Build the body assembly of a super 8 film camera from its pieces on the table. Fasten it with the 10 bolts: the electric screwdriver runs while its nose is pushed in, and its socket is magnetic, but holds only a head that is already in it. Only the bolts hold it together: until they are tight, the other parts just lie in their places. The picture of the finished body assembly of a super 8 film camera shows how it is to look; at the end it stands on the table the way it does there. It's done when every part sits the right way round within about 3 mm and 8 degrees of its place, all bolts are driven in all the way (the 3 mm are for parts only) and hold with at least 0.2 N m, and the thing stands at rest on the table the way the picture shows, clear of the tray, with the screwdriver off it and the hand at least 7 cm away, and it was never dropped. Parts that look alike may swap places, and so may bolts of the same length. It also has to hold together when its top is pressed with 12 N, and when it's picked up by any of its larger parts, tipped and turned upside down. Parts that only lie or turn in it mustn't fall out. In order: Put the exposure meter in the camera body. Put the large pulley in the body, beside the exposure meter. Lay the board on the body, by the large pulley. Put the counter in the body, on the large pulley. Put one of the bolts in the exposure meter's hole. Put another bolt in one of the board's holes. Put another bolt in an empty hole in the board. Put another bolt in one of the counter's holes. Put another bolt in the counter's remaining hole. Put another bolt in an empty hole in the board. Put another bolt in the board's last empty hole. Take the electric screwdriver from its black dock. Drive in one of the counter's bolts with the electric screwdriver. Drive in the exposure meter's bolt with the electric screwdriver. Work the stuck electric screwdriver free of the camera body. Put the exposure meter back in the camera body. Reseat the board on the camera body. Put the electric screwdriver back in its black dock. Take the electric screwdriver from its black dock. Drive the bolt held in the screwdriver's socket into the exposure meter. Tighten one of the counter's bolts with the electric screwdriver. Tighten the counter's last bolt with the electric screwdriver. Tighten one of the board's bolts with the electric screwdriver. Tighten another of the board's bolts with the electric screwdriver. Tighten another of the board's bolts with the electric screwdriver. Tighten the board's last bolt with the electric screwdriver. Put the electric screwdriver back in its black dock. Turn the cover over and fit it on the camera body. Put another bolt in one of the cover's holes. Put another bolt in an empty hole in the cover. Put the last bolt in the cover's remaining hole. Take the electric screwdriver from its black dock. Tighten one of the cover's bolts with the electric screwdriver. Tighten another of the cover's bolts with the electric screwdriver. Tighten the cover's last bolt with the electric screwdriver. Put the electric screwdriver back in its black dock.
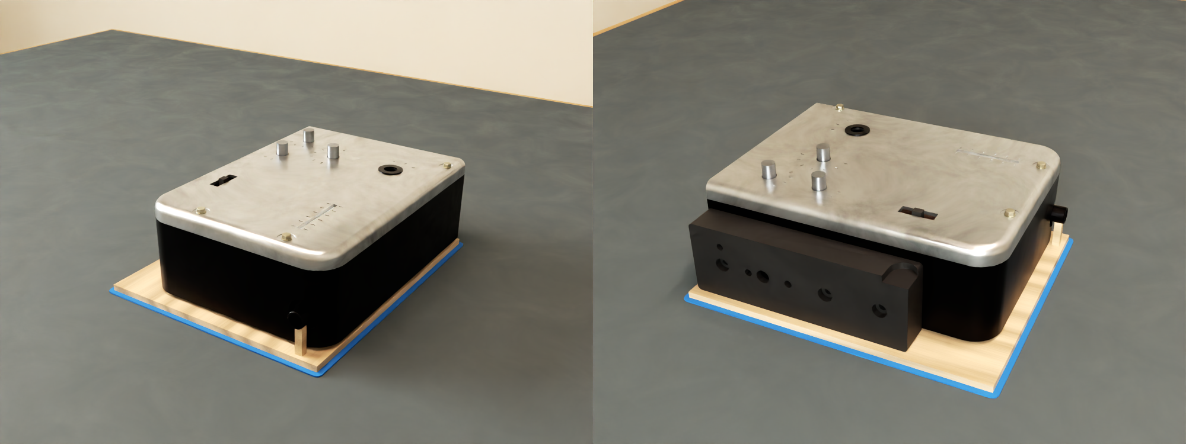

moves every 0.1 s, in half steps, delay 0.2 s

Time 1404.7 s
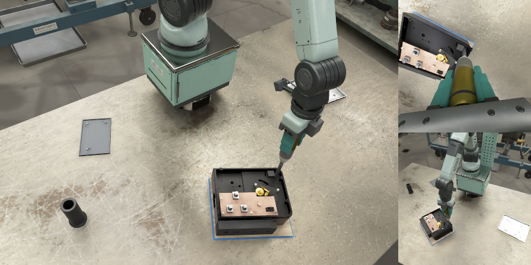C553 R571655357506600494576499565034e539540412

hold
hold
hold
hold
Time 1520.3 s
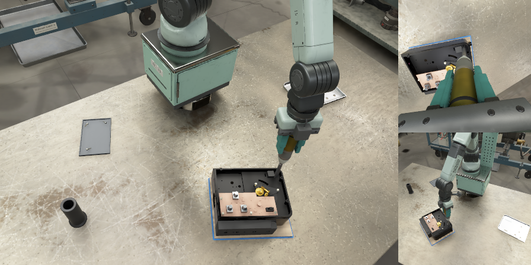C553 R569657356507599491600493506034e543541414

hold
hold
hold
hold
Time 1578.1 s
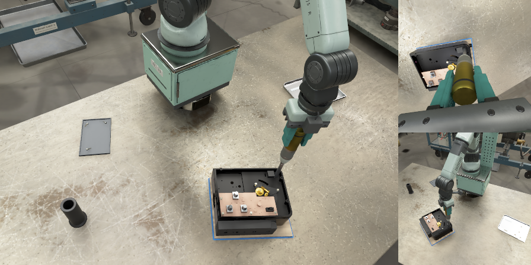C553 R571651357501600495600499506034e544540417

R498506501
hold
hold
hold
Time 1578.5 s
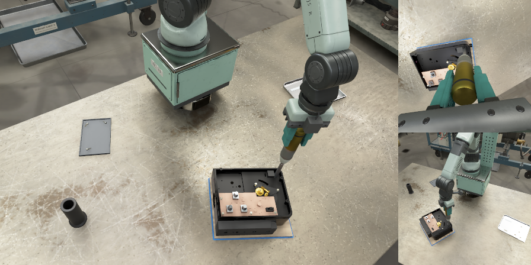C553 R571651357501600495600500506034e545540417

hold
hold
hold
hold
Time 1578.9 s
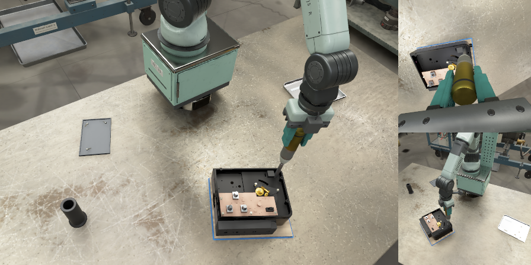C553 R571651357501600495600499506034e545540417

hold
R501504502502500503500
R505500504501500506500
R503498505500500507500
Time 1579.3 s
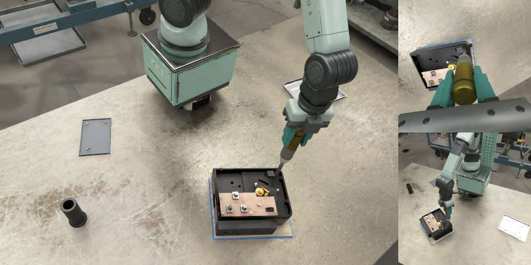C553 R571651357501600495600499506034e545540417

R503500505500500507500
R502500503
hold
R498504501
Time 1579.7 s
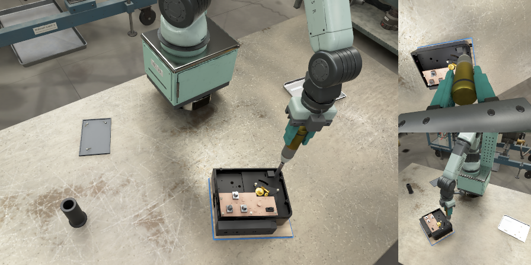C553 R572650358498600494600502506034e546540419

R498510501
R498512501
R500512500
hold
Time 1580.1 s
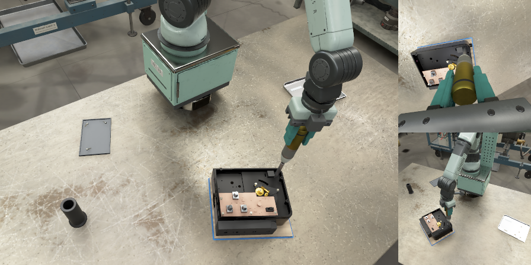C553 R572651358498600494600502506034e546540418

hold
hold
hold
hold
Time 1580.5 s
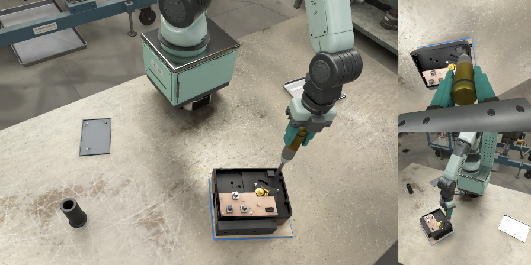C553 R572651358498600494600502506034e547541418

hold
hold
hold
hold
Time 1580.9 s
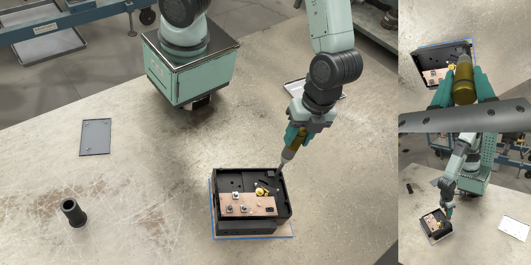C553 R572651358498600494600503506034e547541418

hold
R498508504
hold
R499506503500500504500
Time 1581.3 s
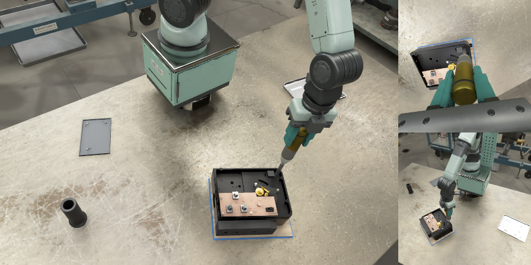C553 R572651358498600494600503506034e547541418

R501500502
R502498503500500507500
R504498502
hold
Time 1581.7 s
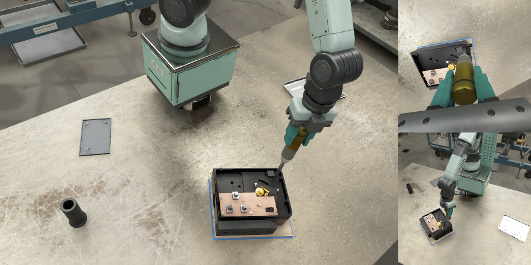C553 R573651358497600494600503506034e547541419

R501502502499500506500
R501504502
R501508502
R501512502
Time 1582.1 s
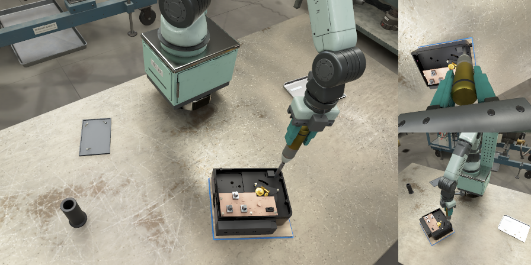C553 R573650358497600494600504506034e547541419

R501512502
R501512502
hold
hold
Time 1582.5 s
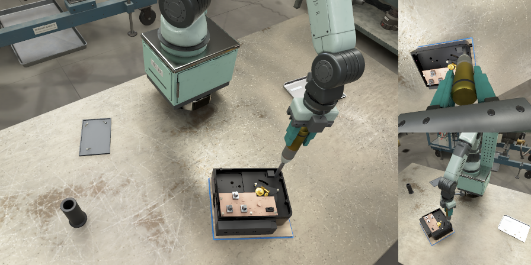C553 R573651358497600494600504507034e547541418

hold
hold
hold
hold
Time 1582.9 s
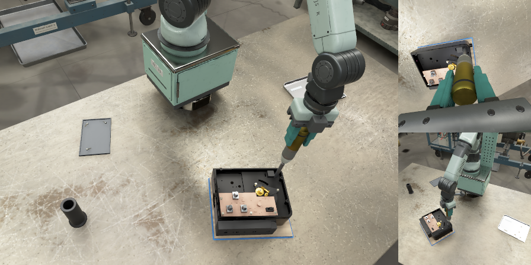C553 R573651358497600494600504506034e548541418

hold
hold
hold
hold
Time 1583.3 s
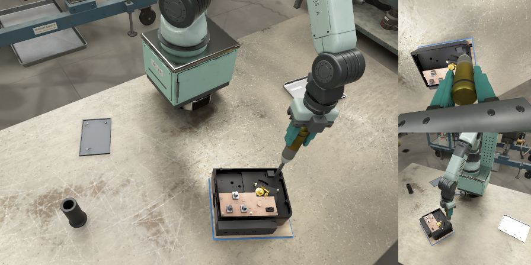C553 R573651358497600494600504506034e548541419

hold
R501506502
R501502502
R501496502501500506500
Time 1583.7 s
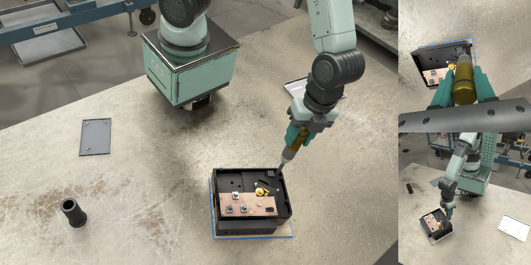C553 R573651358497600494600504506034e548541419

R502496503
R502498503
hold
R501502502
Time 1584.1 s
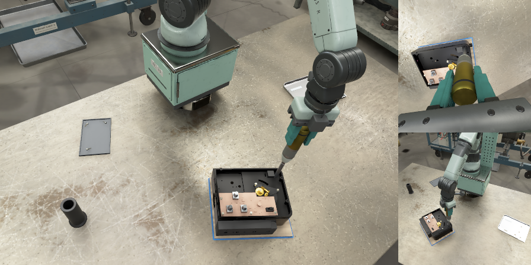C553 R573650358496600494600504506034e547541419

R501506502
R501508502
R501510502
R501510502
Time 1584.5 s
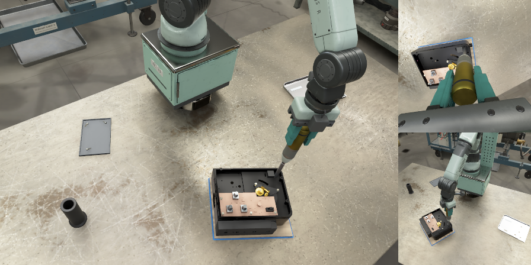C553 R573650358496600494600504506034e547541419

hold
hold
hold
hold
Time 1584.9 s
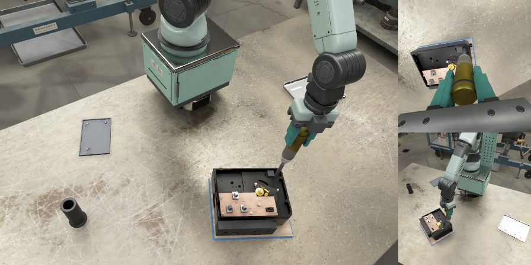C553 R573651358496600494600504506034e548542418

hold
hold
hold
hold
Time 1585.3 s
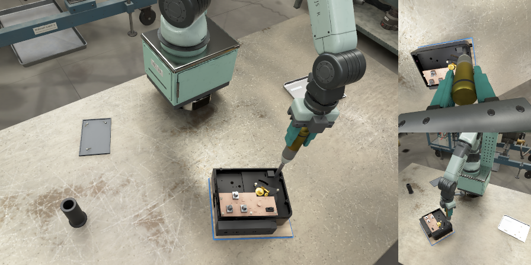C553 R573651358496600494600504506034e548541418

hold
hold
hold
R502504503
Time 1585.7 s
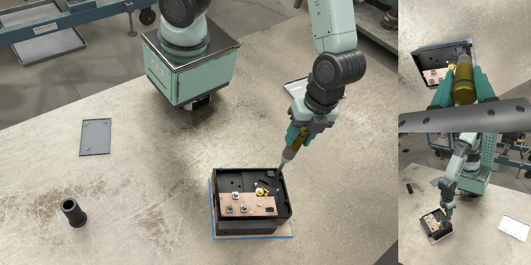C553 R573651358496600494600504506034e548541418

R502500503499500506500
R502498503
R502498503
R504498502500500507500
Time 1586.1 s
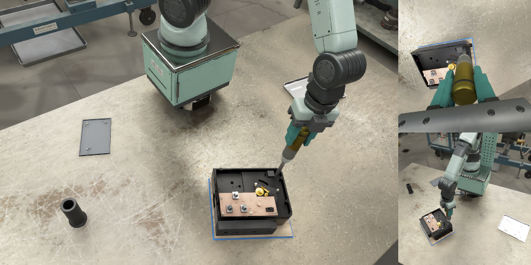C553 R573651358496600494600504506034e548541419

hold
R501502502
R501506502
R501510502
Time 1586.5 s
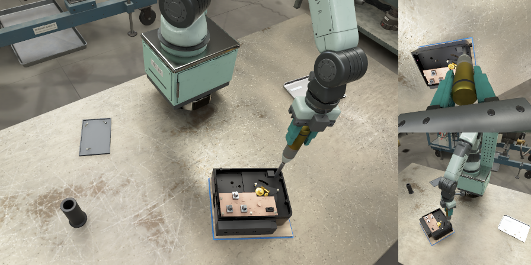C553 R573650358496600494600504506034e548541419

R501512502
R501510502
hold
hold
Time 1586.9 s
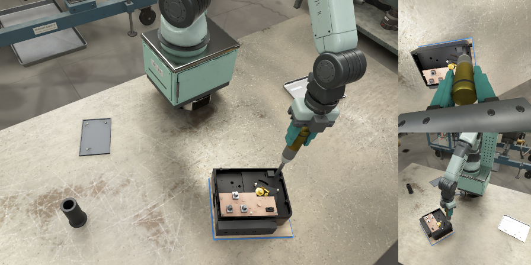C553 R573651358496600494600504507034e548542418

R501508502
hold
hold
hold
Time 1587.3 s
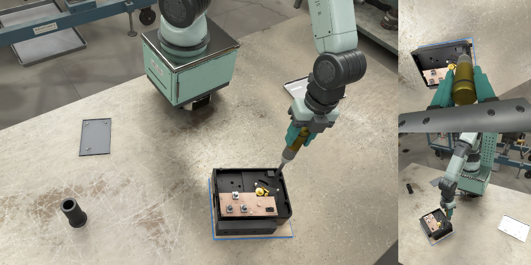C553 R573651358496600494600504506034e548542418

hold
hold
hold
hold
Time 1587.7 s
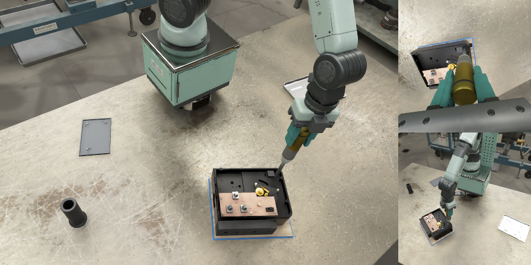C553 R573651358496600494600504506034e548542418

hold
R499506503499500506500
R500502504498500504500
R499498506498500504500
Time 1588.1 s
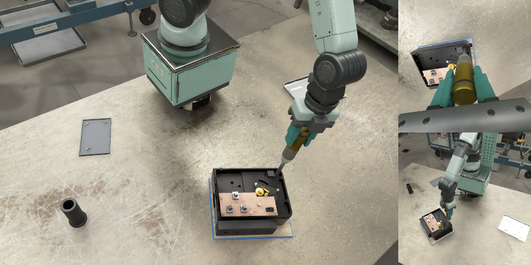C553 R573651358496600494600504506034e548542418

R499496506497500502500
R499498506
R502500503498500504500
hold
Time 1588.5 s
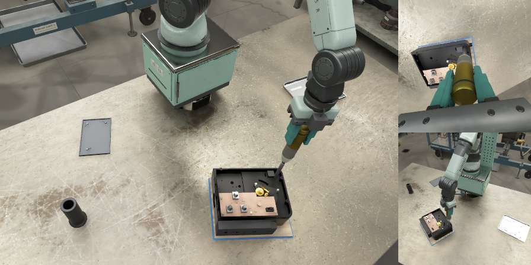C553 R573650358497600492600503506034e547540420

R502506503
R501510502
R501512502
R502510503
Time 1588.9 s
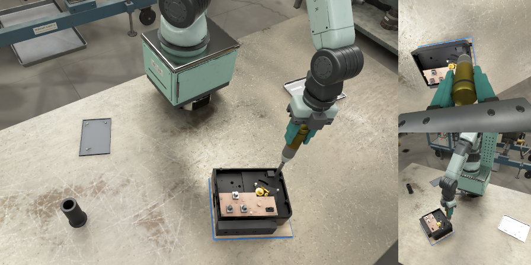C553 R573650358497600492600503506033e547540420

R502510503
hold
hold
hold
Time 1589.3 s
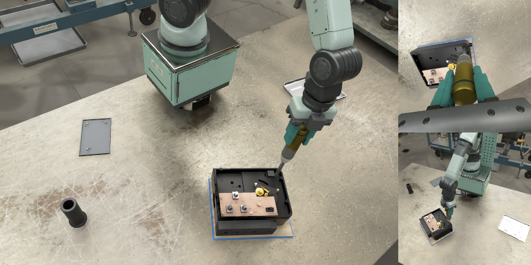C553 R573651358497600491600503506033e547540420

hold
hold
hold
R502508503
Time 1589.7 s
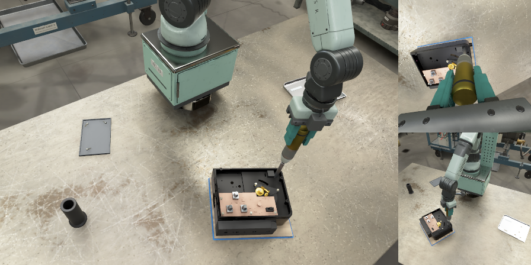C553 R573651358497600491600503506033e547541420

hold
hold
hold
R502508503500500504500
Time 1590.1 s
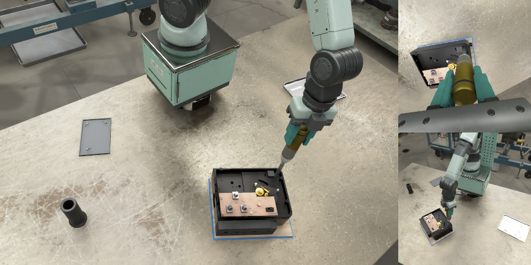C553 R573651358497600491600503506033e547541420

R504504502501500506500
R503500501504500507500
R503498501
R503498501503500505500
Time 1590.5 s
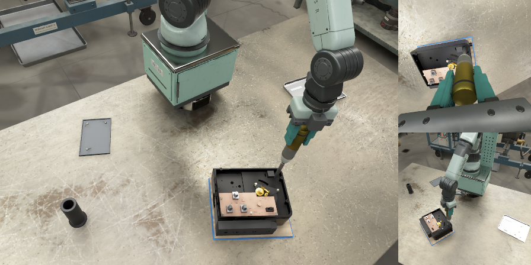C553 R573651358497600491600504506033e547541420

hold
hold
R502506503
R501510502
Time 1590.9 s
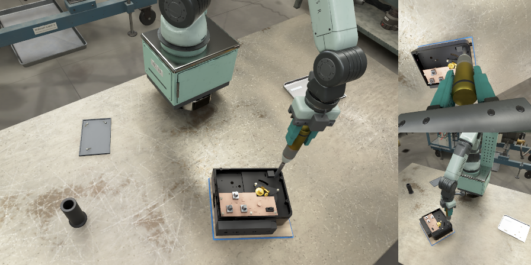C553 R573650358496600493600504506033e547541419

R501512502
R501512502
R502510503501502506500
hold
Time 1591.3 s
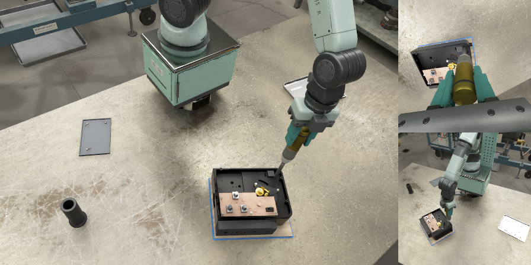C553 R573651357496600493600504507033e547541419

hold
hold
hold
hold
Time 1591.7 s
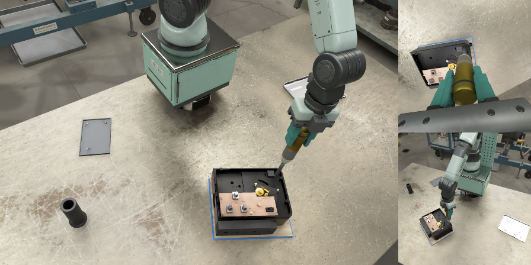C553 R573651357496600493600504506033e548541419

hold
hold
hold
hold
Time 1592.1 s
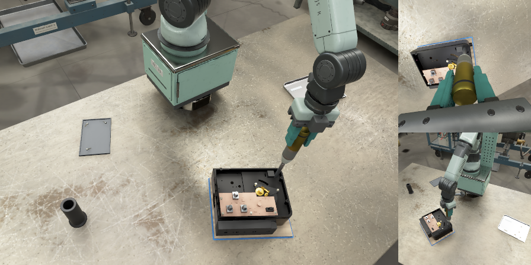C553 R573651357496600493600504506033e548541419

hold
hold
R502502503
R502498503
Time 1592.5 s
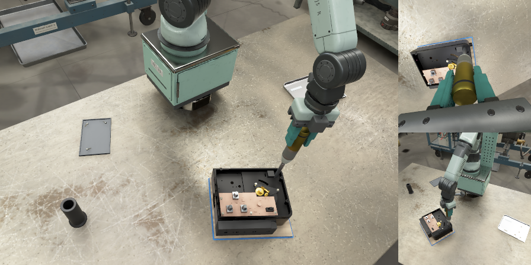C553 R573651357496600493600504506033e548541419

R502496503
R502496503
R500498504500500504500
R502500503
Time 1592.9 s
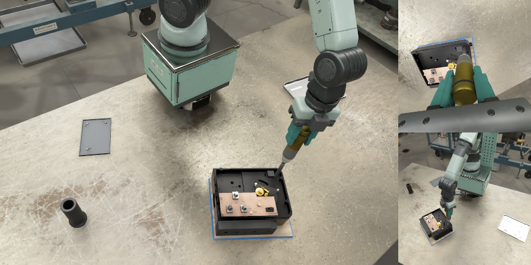C553 R573650357496600493600504506033e547541419

R502504503
R502508503
R502512503
R502512503
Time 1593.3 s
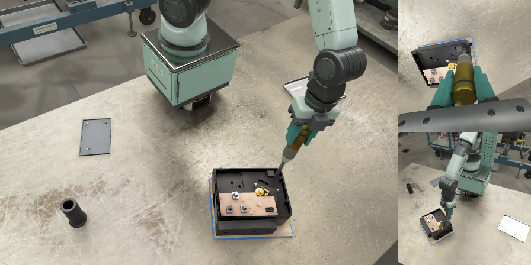C553 R573650358496600493600504506033e547541419

hold
hold
hold
hold
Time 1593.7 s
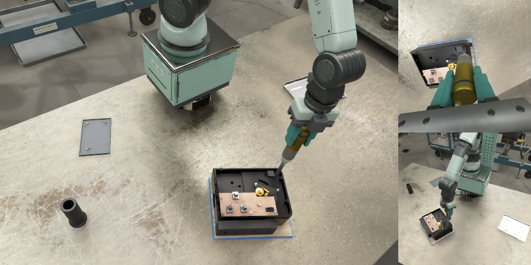C553 R573651358496600493600504506033e548541419

hold
hold
hold
hold
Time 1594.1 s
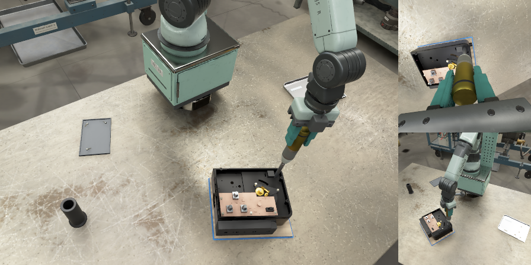C553 R573651358496600493600504506033e548541419

hold
hold
hold
R502506503
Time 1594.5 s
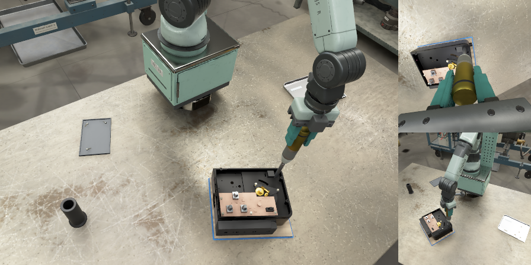C553 R573651358496600493600504506033e548541419

R502502503
R500500504500500507500
R501498506
R501498506
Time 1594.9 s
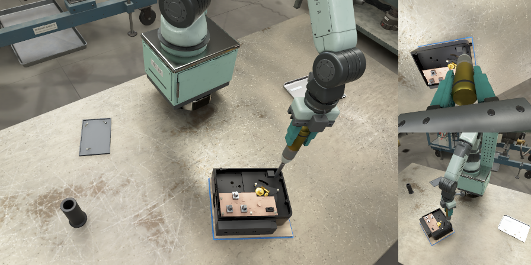C553 R573651358496600493600504506033e547541419

R502500503500500507500
hold
R502504503
R502508503
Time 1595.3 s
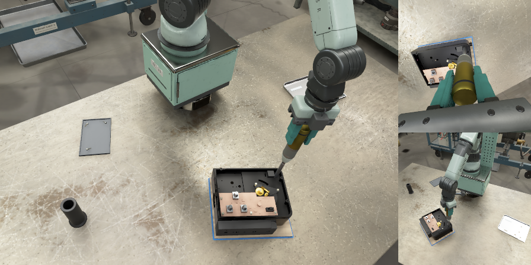C553 R573650358496600492600504505033e547541420

R502512503
R501512502
hold
hold
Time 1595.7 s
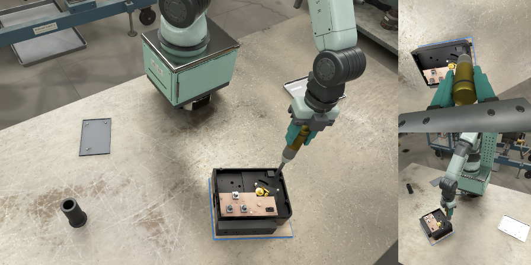C553 R573651358496600492600504506033e548541419

R500508504
hold
hold
hold
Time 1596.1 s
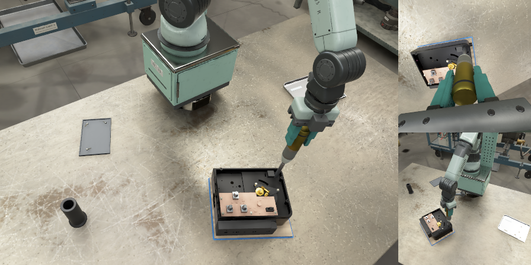C553 R573651358496600492600504505033e548541419

hold
hold
hold
hold
